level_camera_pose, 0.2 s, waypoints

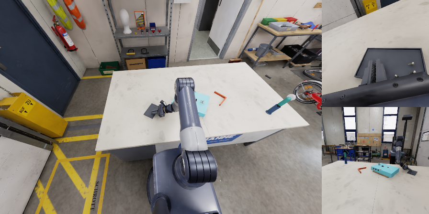R -77 825 536, -89 46 7, 8 1 100, 6. Base. Head -6 54. Camera 842, 0 81 59, 100 0 0
R481706384411546507508501600006 B500500500 E500500

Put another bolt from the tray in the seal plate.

R482701384412547506507499600004
